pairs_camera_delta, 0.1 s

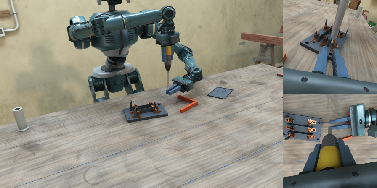R 129 -173 1077, 5 91 41, 81 -28 51, 35. L 147 -10 1157, -78 47 -41, -57 -30 76, 13. Base. Camera 529, -6 -92 -40

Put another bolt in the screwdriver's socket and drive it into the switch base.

R: position x=+0 y=-5 z=-2 grip=-14 | L: position x=+0 y=+0 z=+0 rotation rx=+0.0 ry=+0.0 rz=-0.1 | base forward=+0 left=+0 turn_left=+0.0
